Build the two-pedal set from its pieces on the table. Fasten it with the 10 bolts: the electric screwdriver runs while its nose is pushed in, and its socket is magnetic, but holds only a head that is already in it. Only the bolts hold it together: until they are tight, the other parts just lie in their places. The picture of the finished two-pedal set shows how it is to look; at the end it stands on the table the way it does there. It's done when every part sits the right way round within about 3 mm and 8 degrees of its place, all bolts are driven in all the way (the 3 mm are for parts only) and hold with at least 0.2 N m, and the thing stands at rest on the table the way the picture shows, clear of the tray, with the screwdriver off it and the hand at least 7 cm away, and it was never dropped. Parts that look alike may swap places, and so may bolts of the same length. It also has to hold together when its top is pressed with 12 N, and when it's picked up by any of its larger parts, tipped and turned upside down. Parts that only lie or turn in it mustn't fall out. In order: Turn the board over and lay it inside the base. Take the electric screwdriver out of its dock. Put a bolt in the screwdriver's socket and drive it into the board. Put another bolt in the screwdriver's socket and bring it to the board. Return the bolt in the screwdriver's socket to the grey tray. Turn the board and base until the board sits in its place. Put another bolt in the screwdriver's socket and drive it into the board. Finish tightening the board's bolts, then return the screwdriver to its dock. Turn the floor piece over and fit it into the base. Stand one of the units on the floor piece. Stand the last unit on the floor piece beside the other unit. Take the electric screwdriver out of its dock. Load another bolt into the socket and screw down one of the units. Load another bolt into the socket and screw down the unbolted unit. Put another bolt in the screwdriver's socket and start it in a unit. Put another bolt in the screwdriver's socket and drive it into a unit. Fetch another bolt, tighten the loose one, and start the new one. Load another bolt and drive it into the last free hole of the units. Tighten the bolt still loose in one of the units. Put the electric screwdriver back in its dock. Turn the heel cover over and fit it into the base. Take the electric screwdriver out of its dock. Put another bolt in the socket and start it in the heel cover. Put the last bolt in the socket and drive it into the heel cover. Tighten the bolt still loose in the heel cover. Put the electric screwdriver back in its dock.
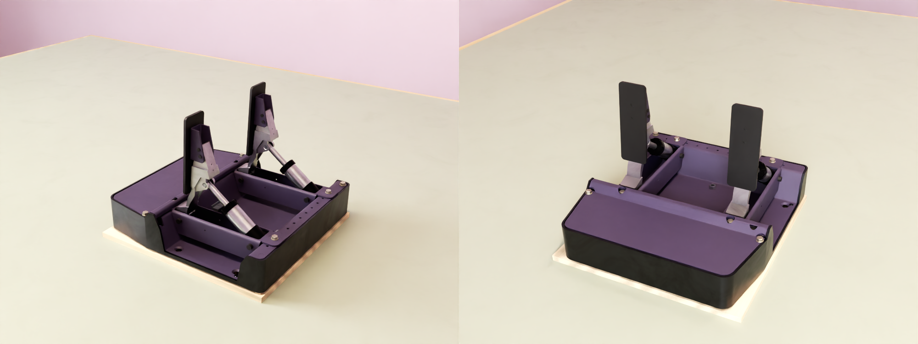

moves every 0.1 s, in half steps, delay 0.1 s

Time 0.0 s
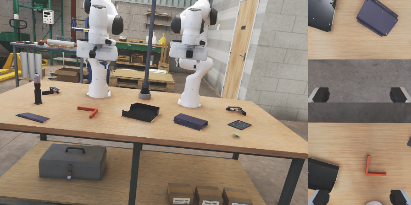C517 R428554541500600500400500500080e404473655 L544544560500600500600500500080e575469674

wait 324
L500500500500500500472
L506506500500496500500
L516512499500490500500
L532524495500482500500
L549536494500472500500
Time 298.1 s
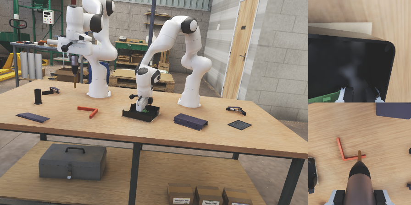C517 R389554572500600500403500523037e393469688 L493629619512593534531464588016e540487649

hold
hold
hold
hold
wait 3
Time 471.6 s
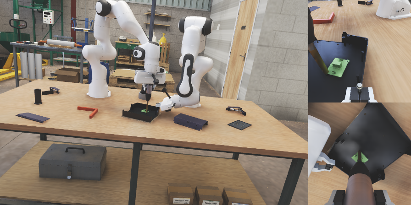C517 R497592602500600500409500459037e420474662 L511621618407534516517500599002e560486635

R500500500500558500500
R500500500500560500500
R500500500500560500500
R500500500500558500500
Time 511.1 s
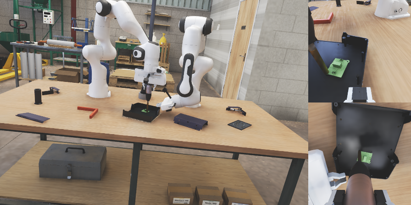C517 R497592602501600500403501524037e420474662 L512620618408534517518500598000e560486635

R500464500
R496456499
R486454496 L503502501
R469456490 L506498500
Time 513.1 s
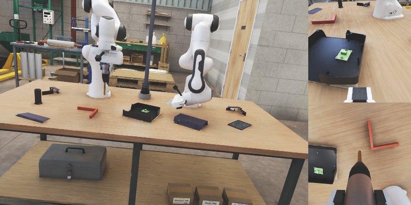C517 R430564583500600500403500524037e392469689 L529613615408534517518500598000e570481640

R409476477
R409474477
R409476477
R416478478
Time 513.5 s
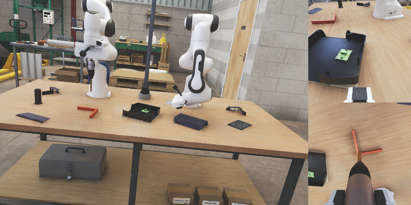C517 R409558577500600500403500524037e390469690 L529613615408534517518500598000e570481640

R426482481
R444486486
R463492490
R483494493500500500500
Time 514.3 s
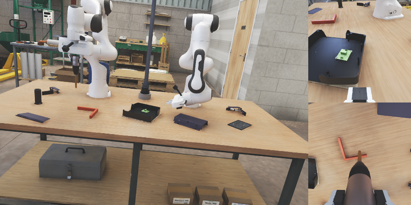C517 R391554573500600500403500524037e389469688 L529613615408534517518500598000e570481640

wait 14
L500500500500500500540
L497494497497500499540
L491488493492502496540
L483482489485508493540
L478482484475512488540
L474484479462516482531
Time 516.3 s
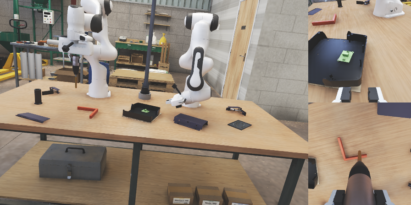C517 R391554573500600500403500524037e389469688 L527611613409538517521505598029e570479644

L469486479454520478500
L467490478454526476500
L467494480453528474500
L466496480455530473500
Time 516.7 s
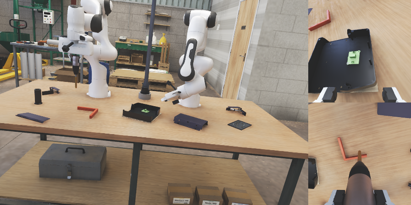C517 R391554573500600500403500524037e389469688 L521608609418556516538530588060e568474654

L464496483457534473500
L464500483459536472500
L465502485459538472500
L464504487460540471500
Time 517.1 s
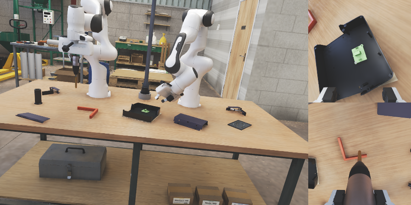C517 R391554573500600500403500524037e389469688 L514608605435575513564545562060e565473659

L461504492465542472500
L462506494469542471500
L463508496471544470500
L464508500473546471500
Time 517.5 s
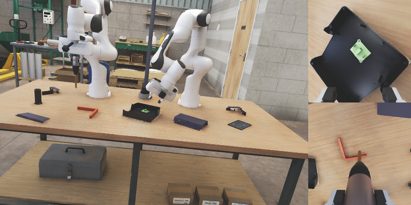C517 R391554573500600500403500524037e389469688 L507608603453588510585542532060e560474660

L466512506477548470500
L469514513479548469500
L472518518481548471500
L478520522486544473500
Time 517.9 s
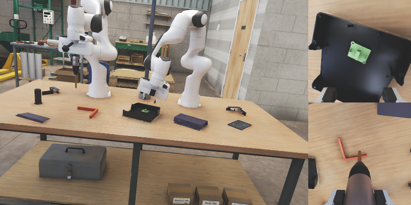C517 R391554573500600500403500524037e389469688 L498610603480598505597521488060e555475659

L484522522490538476500
L491518518494526483500
L496514512497516491500
L499508504499508496500
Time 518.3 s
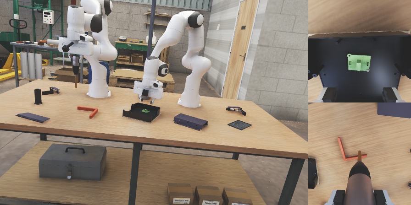C517 R391554573500600500403500524037e389469688 L495614608498600500592502460060e550477659

hold
hold
hold
hold
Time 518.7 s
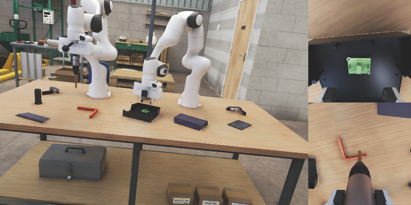C517 R391554573500600500403500524037e389469688 L495616608500600499590500457060e549478659

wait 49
L500502500e494500506
L498506501
L499514503
L500524500
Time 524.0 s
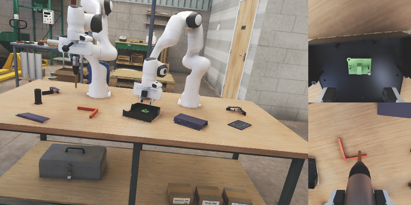C517 R391554573500600500403500524037e389469688 L494616608500600500590500457060e548478660

L499534498
L497538499
L500540500
L500536500500498500500
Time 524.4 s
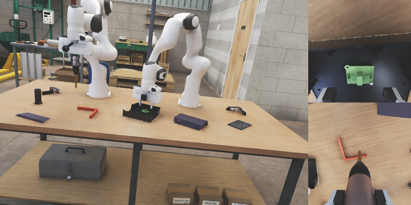C517 R391554573500600500403500524037e389469688 L494623608500600500590500457060e543481656

L500530500
L500520500500500500500
L501514497
L499508498
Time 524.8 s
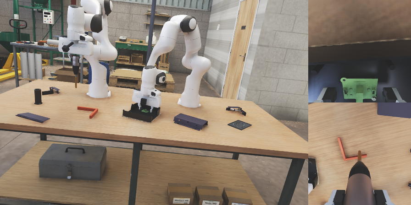C517 R391554573500600500403500524037e389469688 L494629608500600500591500458060e539485653

L501506502
L500504500
hold
L500502500
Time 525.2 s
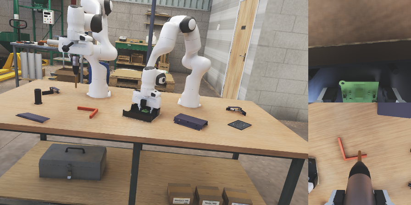C517 R391554573500600500403500524037e389469688 L494631608500600500591500458060e538486652

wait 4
L500500500500500500497
hold
hold
L500500500500500500497
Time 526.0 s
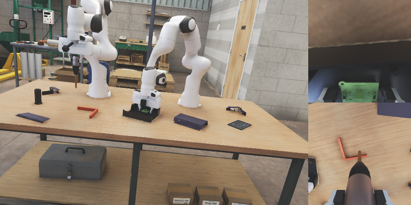C517 R391554573500600500403500524037e389469688 L494631608500600500591500458058e538486652

hold
L500500500500500500497
hold
L500500500500500500497
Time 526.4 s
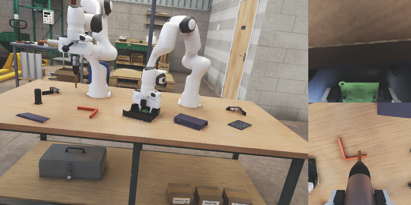C517 R391554573500600500403500524037e389469688 L494631608500600500591500458051e538486652

hold
L503500501500500500497
hold
L501500502500500500497
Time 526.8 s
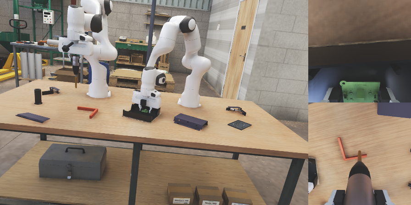C517 R391554573500600500403500524037e389469688 L494631608500600500591500458047e538486652

hold
L501500502500502500497
hold
L500500500500500500497
hold
L500500500500500500497
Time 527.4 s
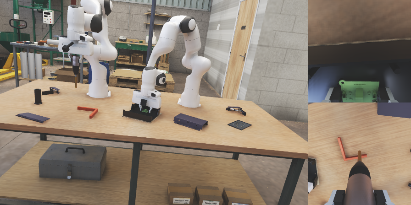C517 R391554573500600500403500524037e389469688 L494631608500600500591500458044e538486652

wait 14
L500500500500500500490
L500500500500500500490
L500500500500500500490
hold
hold
L498500501500498500500
L498500501500496500500
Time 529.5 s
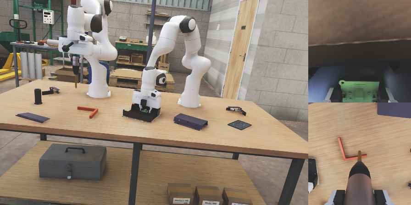C517 R391554573500600500403500524037e389469688 L494631608500600500591500458044e538486652

L496500501500492500500
L494500500500486500500
L491500499500480500500
L490500497500474500500
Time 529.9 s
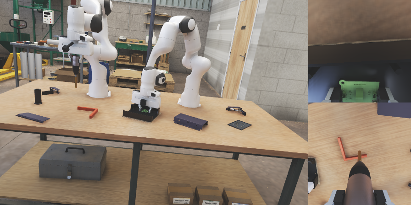C517 R391554573500600500403500524037e389469688 L494631608500600500593500462044e537486652

L490500497500468500500
L489500498500468500500
L488500496500468500500
L488500496500468500500
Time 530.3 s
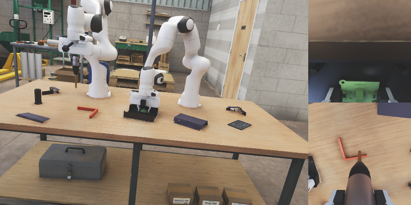C517 R391554573500600500403500524037e389469688 L491631608500600500599500484044e535487653

L488500496500468500500
L486500496500468500500
L487500494500466500500
L487500492498468501500
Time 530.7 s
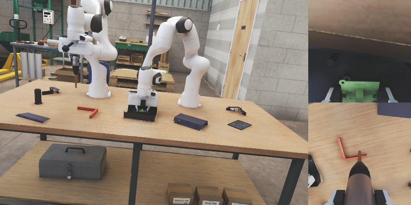C517 R391554573500600500403500524037e389469688 L489631607500600501600500508044e533488655

L485500493498470501500
L487500492498470501500
L487500492500470500500
L488500489500466500500
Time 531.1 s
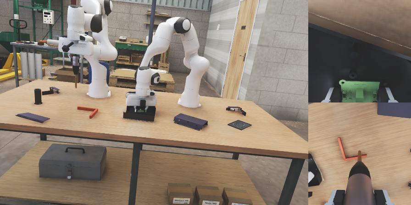C517 R391554573500600500403500524037e389469688 L486631605501600500595499530044e531489656

L490500489499464503500
L490500491498468501500
L490500489500468500500
L490500489500468500500
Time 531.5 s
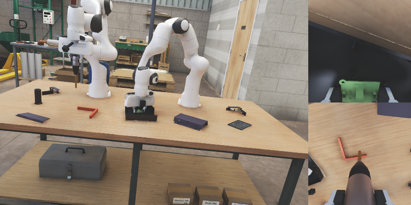C517 R391554573500600500403500524037e389469688 L484631603500600500586499551045e529490657

L492500488500466500500
L490498489498466501500
L492498488500466500500
L493500486500468500500
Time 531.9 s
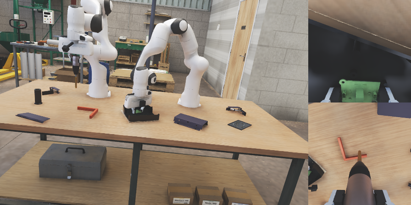C517 R391554573500600500403500524037e389469688 L482631601500600500571500570045e527492658

L493500486500468500500
L493500486498466501500
L494500487498468501500
L495498487500468500500
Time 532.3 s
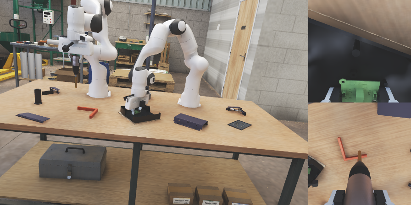C517 R391554573500600500403500524037e389469688 L480631598500600500553500585045e525494658

L495498485500466500500
L493500486500468500500
L495500487500470500500
L499500484498468501500
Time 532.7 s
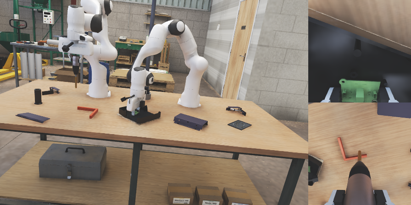C517 R391554573500600500403500524037e389469688 L479631595500600501533499595045e523495659

L497500486498472501500
L499500490498476501500
L499500492500480500500
L500500494500486500500
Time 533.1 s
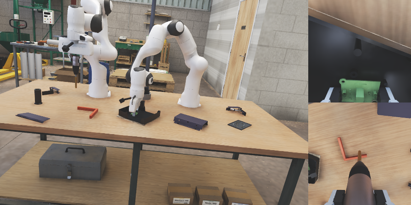C517 R391554573500600500403500524037e389469688 L479631592500600501514500599045e522497659

L501500496498490501500
hold
L500500500
L500500500499498498500
